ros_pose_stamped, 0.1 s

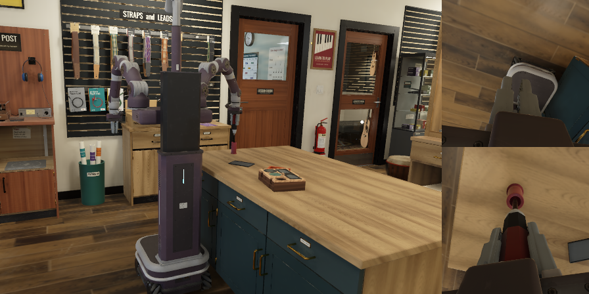R 277 -575 229, 0 0 -100, -87 -49 0, 32. L 461 259 172, 0 1 -100, 17 -99 -1, 11. Base. Camera -2008 666 554, 88 -44 -19, -44 -90 3
right_pose: {position: {x: 0.2765, y: -0.5751, z: 0.2286}, orientation: {x: -0.862, y: 0.507, z: -0.001, w: 0.000}}
right_gripper: {position: 0.0315}
left_pose: {position: {x: 0.4613, y: 0.2593, z: 0.1722}, orientation: {x: -0.997, y: -0.083, z: -0.001, w: 0.003}}
left_gripper: {position: 0.0107}
base: {forward: 0.0000, left: 0.0000, turn_left: 0.000}

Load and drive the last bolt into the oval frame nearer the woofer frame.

right_pose: {position: {x: 0.2768, y: -0.5754, z: 0.2042}, orientation: {x: -0.862, y: 0.507, z: -0.001, w: 0.000}}
right_gripper: {position: 0.0009}
